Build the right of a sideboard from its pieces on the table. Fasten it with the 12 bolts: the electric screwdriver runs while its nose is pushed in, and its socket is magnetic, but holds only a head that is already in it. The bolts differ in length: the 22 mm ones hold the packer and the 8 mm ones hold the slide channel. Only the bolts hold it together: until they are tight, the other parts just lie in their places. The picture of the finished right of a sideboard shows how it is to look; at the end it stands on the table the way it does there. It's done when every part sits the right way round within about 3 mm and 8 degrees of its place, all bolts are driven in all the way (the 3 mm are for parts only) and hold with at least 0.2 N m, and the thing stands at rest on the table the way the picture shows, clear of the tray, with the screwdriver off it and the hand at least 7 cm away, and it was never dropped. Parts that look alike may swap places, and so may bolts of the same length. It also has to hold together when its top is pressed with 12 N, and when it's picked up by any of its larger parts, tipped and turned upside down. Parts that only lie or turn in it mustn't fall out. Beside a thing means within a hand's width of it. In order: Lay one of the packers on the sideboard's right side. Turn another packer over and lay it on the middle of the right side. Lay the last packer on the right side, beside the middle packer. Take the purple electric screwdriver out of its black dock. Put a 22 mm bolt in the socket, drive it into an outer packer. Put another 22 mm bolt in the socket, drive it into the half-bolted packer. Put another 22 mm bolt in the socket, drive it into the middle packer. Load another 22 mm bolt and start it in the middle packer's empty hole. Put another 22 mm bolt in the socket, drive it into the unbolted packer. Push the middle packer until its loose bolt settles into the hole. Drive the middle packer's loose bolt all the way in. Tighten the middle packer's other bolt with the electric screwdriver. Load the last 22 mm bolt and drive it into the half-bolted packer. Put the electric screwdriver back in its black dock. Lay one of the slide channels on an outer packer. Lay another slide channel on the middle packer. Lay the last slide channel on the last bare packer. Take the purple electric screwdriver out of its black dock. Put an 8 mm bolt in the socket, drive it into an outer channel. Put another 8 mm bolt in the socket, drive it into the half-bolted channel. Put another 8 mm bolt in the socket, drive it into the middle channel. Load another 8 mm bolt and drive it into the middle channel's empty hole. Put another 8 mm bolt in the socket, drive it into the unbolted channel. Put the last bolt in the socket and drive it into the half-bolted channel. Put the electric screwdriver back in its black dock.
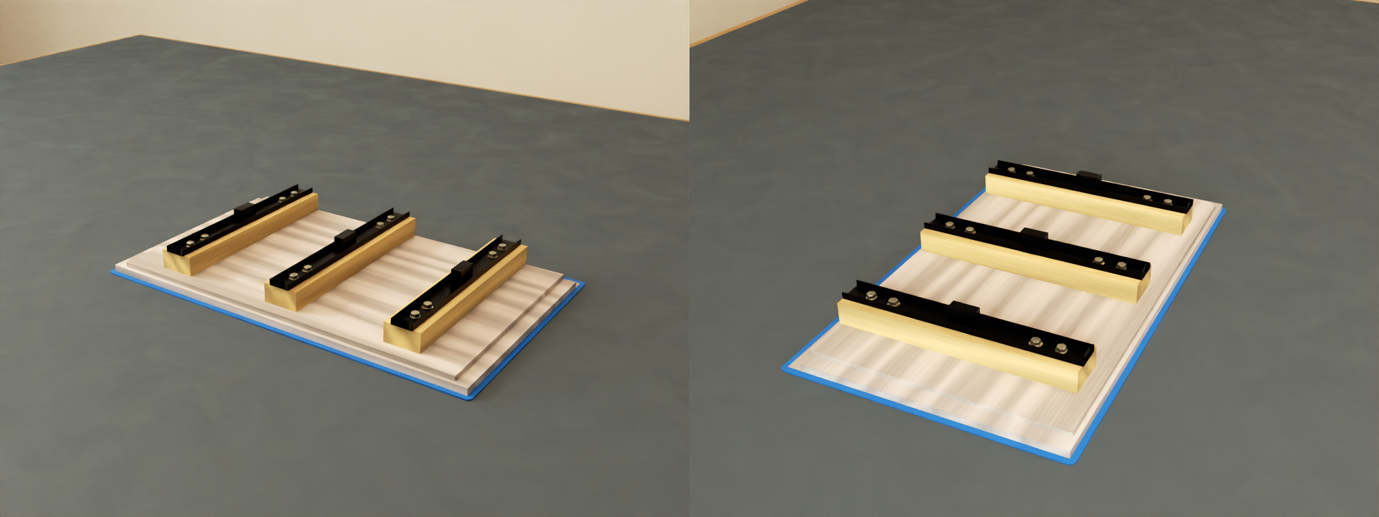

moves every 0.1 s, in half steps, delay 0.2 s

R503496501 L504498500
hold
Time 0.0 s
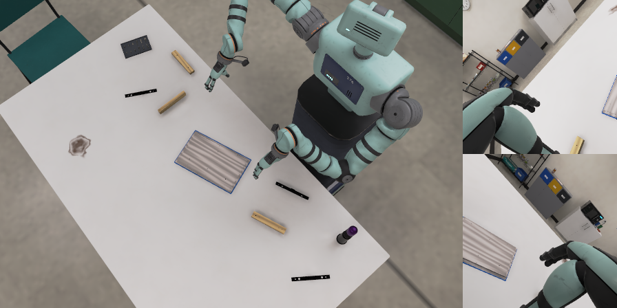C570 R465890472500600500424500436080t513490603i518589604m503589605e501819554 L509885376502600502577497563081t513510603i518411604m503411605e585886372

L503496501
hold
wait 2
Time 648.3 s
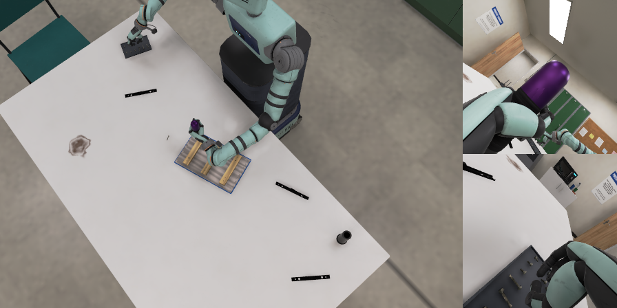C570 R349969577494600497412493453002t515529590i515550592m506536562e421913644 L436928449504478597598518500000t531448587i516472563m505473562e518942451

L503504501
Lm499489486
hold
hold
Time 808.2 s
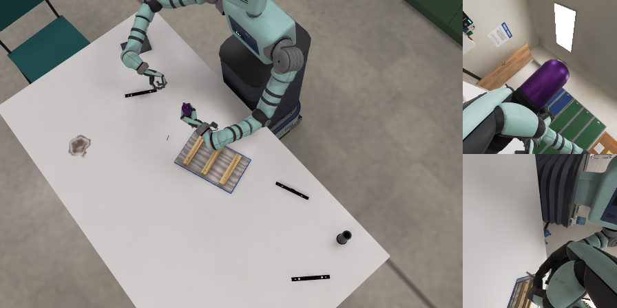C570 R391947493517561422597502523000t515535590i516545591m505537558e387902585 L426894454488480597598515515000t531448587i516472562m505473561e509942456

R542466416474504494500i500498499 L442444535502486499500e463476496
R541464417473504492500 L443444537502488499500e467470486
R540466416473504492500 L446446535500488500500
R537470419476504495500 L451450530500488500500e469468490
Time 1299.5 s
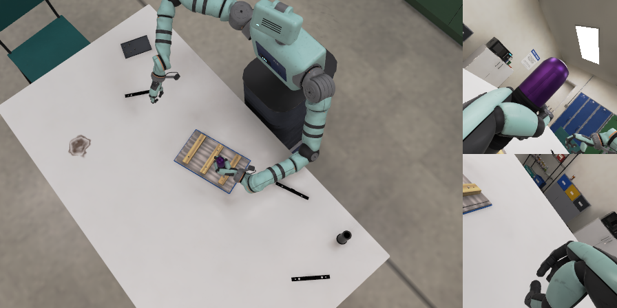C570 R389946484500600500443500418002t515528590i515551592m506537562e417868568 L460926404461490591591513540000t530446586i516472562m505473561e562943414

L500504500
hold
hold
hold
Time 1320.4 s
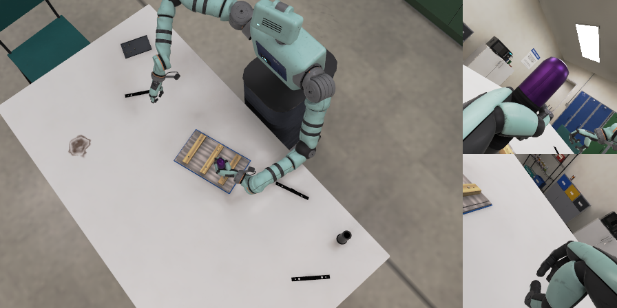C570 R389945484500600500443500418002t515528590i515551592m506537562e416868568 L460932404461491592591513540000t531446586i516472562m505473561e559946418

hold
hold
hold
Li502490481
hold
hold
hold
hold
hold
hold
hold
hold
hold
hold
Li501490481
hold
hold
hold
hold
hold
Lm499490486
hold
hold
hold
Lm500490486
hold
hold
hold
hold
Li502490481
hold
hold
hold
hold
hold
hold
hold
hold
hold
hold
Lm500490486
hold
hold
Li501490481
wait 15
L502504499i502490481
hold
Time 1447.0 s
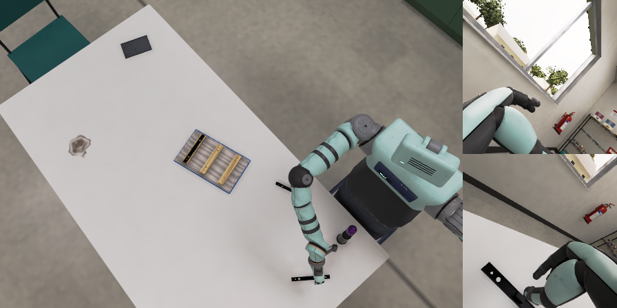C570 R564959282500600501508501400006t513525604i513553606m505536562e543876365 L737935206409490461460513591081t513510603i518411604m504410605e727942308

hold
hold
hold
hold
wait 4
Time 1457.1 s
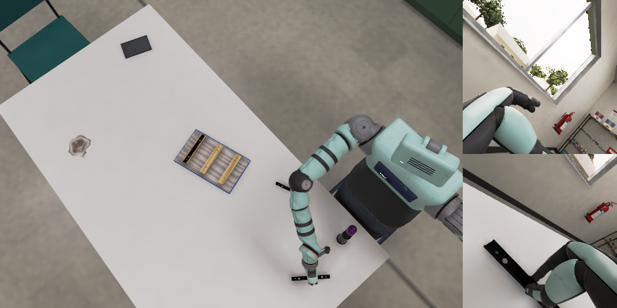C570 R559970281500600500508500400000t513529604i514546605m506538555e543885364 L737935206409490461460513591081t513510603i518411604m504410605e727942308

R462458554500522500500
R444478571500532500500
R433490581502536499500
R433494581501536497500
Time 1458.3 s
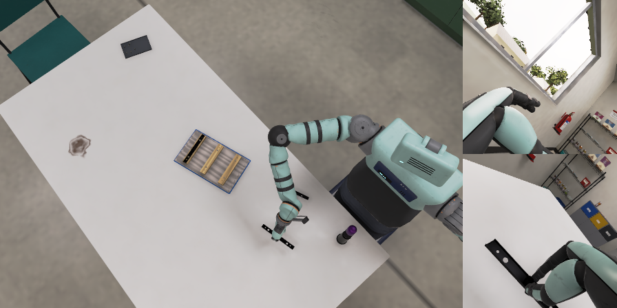C570 R521960328500600499437500422000t513530604i514546605m506538555e525877409 L737935206409490461460513591081t513510603i518411604m504410605e727942307

R434494583500536500500
R435496585500536500500e505488550
R436496582501538502500
R438494581501538502500
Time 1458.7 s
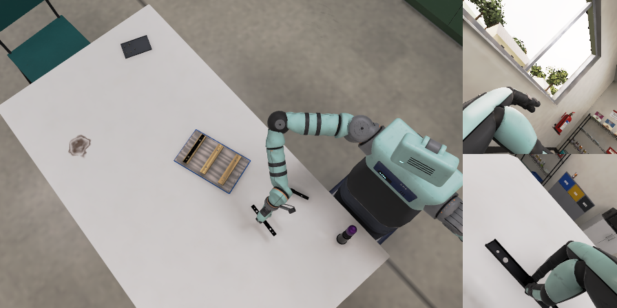C570 R506960346500600500418500443000t513530604i514546605m506538555e525875422 L737935206409490461460513591081t513510603i518411604m504410605e727941307

R439496583502538499500
R436496582502538499500
R435494580501538502500e507490528
R435494580501538502500
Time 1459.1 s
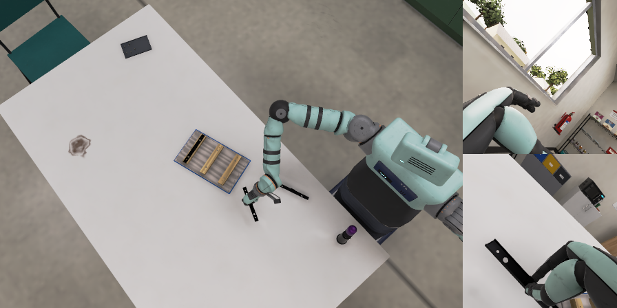C570 R492959364501600500405501470000t513530604i514546605m506538555e527873432 L737935206409490461460513591081t513510603i518411604m504410605e727941307

R436494578501536502500
R434490579501536502500
R436494582500538500500t500505498
R435496580500538500500e501500502
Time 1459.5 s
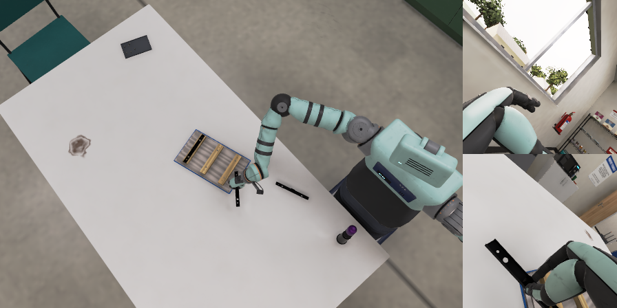C570 R477958382500600500400500498000t513530604i514546605m506538555e529872437 L737935206409490461460513591081t513510603i518411604m504410605e727942308

R434494579501538502500
R435494580501538502500
R435496580503536501500
R436494578503536501500
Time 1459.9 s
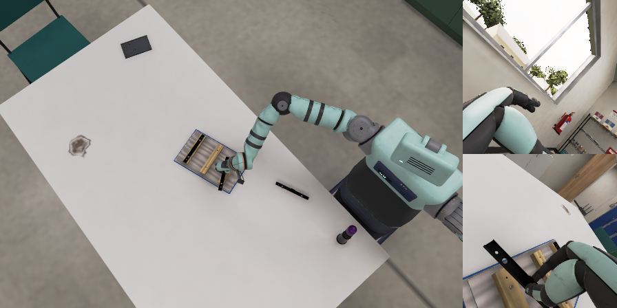C570 R463958400501600500404501528000t513530604i514546605m506538555e529873438 L737935206409490461460513591081t513510603i518411604m504410605e727942307

R445496570501534502500
R459496558501526502500
R475498537501514502500
R490496515501506502500
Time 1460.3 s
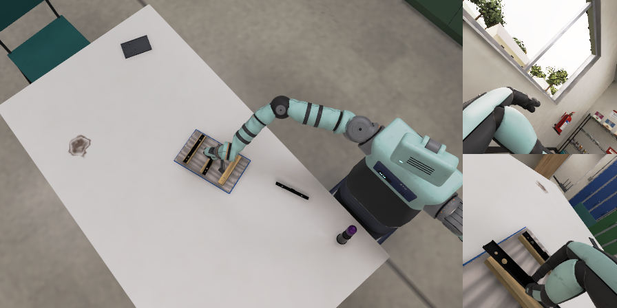C570 R450958415501600500414501550000t513530604i514546605m506538555e528877435 L737935206409490461460513591081t513510603i518411604m504410605e727942307

hold
hold
R503498501
hold
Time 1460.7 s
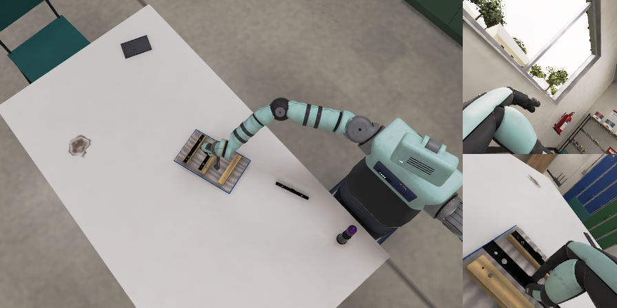C570 R449957417500600501415500553000t513530604i514546605m506538555e528878435 L737935206409490461460513591081t513510603i518411604m504410605e727942307

Rt500504499
hold
hold
hold
Rt501505499
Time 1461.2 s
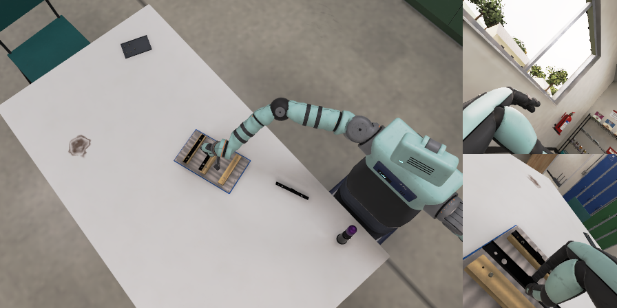C570 R449958417500600501415500553000t513530604i514545605m506538555e528878435 L737935206409490461460513591081t513510603i518411604m504410605e727942307

hold
hold
hold
hold
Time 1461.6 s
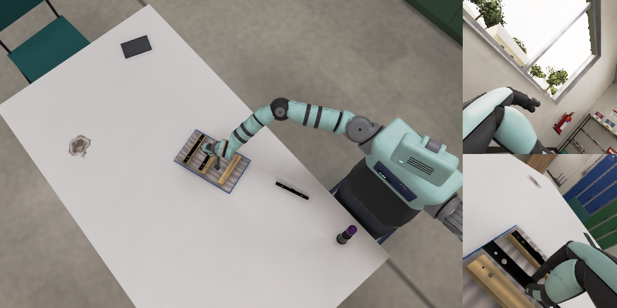C570 R449958417500600501415500553000t513530604i514545605m506538555e528878435 L737935206409490461460513591081t513510603i518411604m504410605e727942307

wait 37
R504506500499500503500
R513526499500502504500e498504492
R518536499501504506500
R511530499
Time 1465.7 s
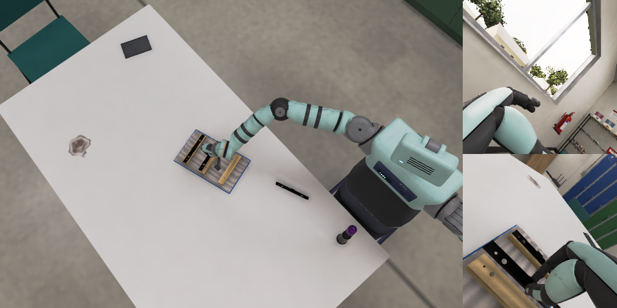C570 R450961417499600501415498553000t513530604i514545605m506538555e527879434 L737935206409490461460513591081t513510603i518411604m504410605e727942307

R506522499
R503508501
hold
hold
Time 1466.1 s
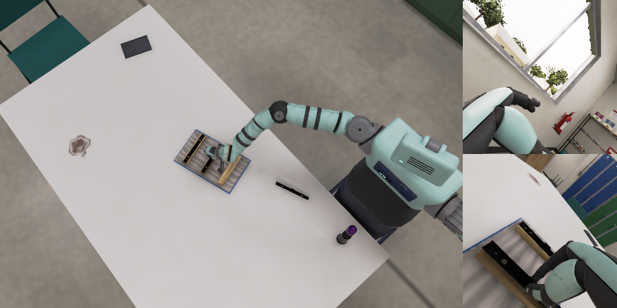C570 R451966416497600502416496554000t513530604i514545605m506538555e527881433 L737935206409490461460513591081t513510603i518411604m504410605e727942307

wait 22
Ri501496499
hold
Ri501495499
hold
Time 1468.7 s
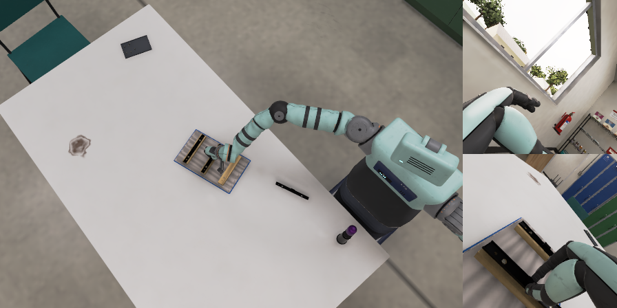C570 R451966416497600502416496554000t513530604i514546605m506538555e527881433 L737935206409490461460513591081t513510603i518411604m504410605e727942307

Rt501506499
Ri501494498
hold
Rt501506498
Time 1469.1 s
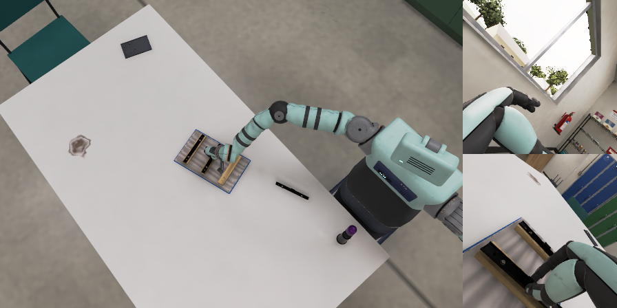C570 R451966416497600502416496554000t513530604i514546606m506538555e527881433 L737935206409490461460513591081t513510603i518411604m504410605e727942307

R499496503
R499498503
hold
R503500501
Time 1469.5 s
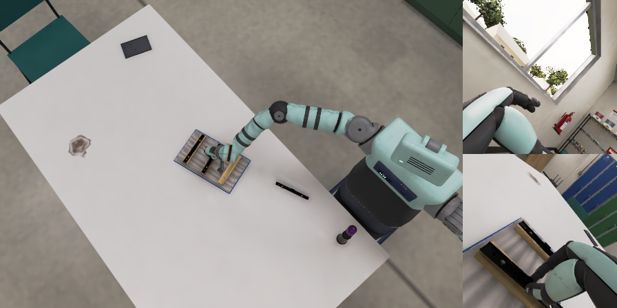C570 R451966417497600502416496554000t513530604i514546606m506538555e527881433 L737935206409490461460513591081t513510603i518411604m504410605e727941307

R504500500
R504500502500502500500
R500500504
R498500505500500500500
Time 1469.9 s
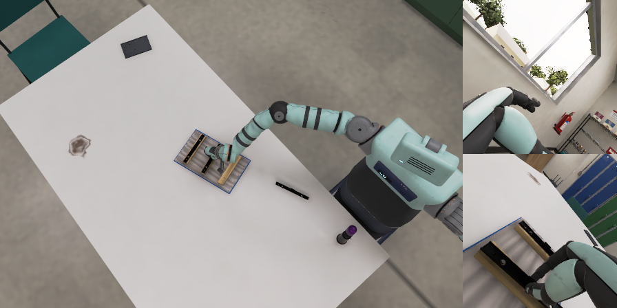C570 R451966416497600502416496554000t513530604i514546606m506538555e527881433 L737935206409490461460513591081t513510603i518411604m504410605e727941307

R498500504
R498500501
R501500497
R503502498
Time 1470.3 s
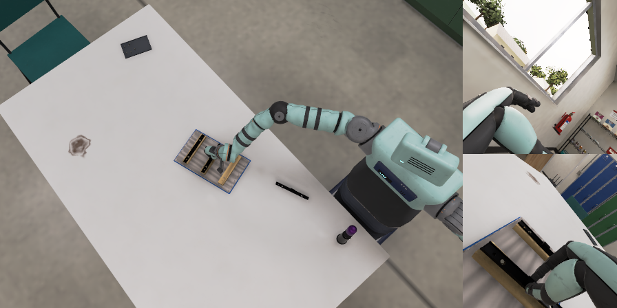C570 R451966417497600502416496555000t513530604i514546606m506538555e527881433 L737935206409490461460513591081t513510603i518411604m504410605e727942307

R504504500
hold
R503502501t501505499
R499500503
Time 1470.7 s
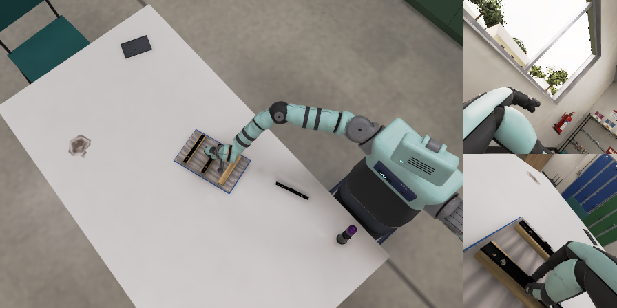C570 R451967417497600502416496555000t513530604i514546606m506538555e527882433 L737935206409490461460513591081t513510603i518411604m504410605e727942307

R498500504
R498500504i500494498
hold
R502500503
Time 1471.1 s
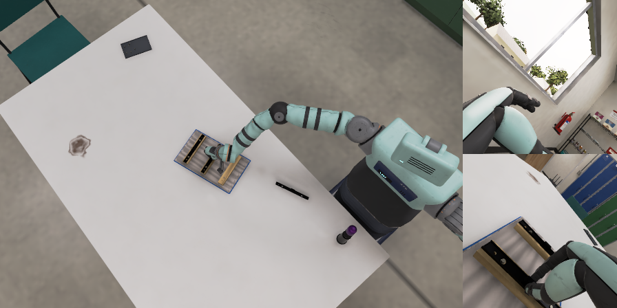C570 R451967417497600502416496555000t514530605i514545605m506538555e527882432 L737935206409490461460513591081t513510603i518411604m504410605e727942307

R504500502i501495498
R503502501
R502502499
hold
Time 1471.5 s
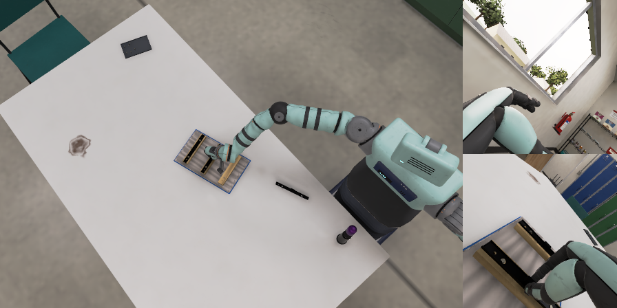C570 R451967417496600502416496555000t514530605i514545605m506538555e527882433 L737935206409490461460513591081t513510603i518411604m504410605e727941307

Rt500505498
R501500502t500502499i500498499
Rt500499500i500501500
Rt500499500
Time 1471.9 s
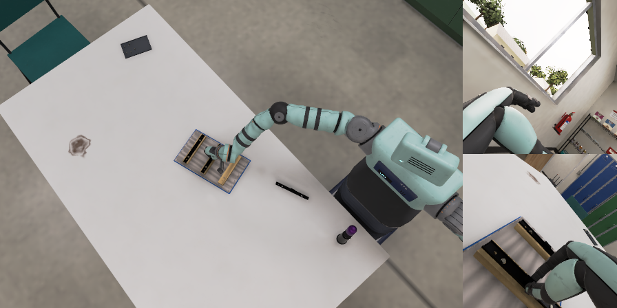C570 R451967417496600502416496555000t514530604i514546605m506538555e527882433 L737935206409490461460513591081t513510603i518411604m504410605e727942307

Rt500498500i500502500
Rt500497500i499503500
Rt500496500i499503500
Ri499503500
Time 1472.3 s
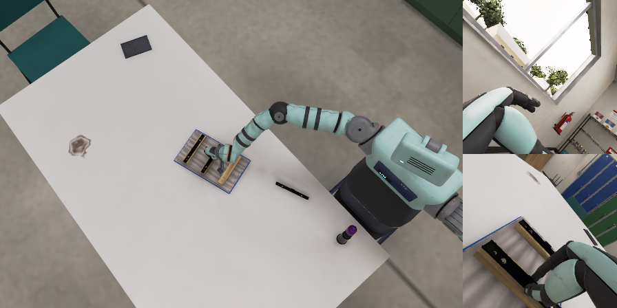C570 R451967417497600502416496555002t513528604i514548605m506538555e527882433 L737935206409490461460513591081t513510603i518411604m504410605e727942307

Ri500502500
R503494501t501500500
R503492501t500502500i500502500m500500502
R501492502i500501500
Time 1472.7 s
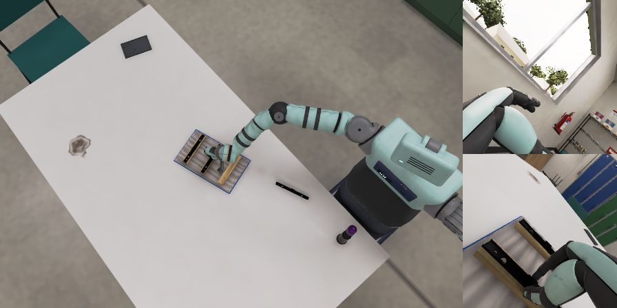C570 R451967417497600502416496555006t514525604i513550605m506538555e527882433 L737935206409490461460513591081t513510603i518411604m504410605e727942307

Rm500498504
Rt499501500m500499504
Rm500500504
Rm500500502
